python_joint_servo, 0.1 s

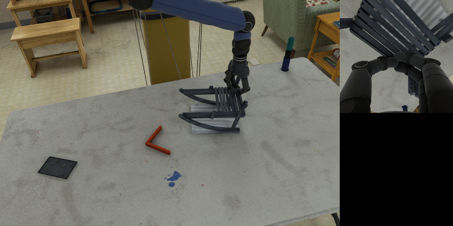R joints 87 1 -111 88 -69 -2 -26, 688 182 144, 0 0 -100, -93 -38 0, 0, tips 0 -6 158, 15 4 159, -15 6 159. Torso joints 855. Base. Camera 1747 -315 1038, -74 11 -66, 21 98 -7
arm.servo_j([1.522, 0.020, -1.935, 1.530, -1.206, -0.034, -0.448])
arm.gripper.move(0.000)
arm.move_thumb(0.000, -0.006, 0.158)
arm.move_index(0.015, 0.004, 0.159)
arm.move_middle(-0.015, 0.006, 0.159)
torso.move(0.855)
base.move(0.000, 0.000, 0.000)

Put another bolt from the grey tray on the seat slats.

arm.servo_j([1.512, 0.017, -1.941, 1.522, -1.199, -0.042, -0.452])
arm.move_thumb(0.000, -0.004, 0.156)
arm.move_index(0.015, 0.003, 0.157)
arm.move_middle(-0.015, 0.003, 0.158)
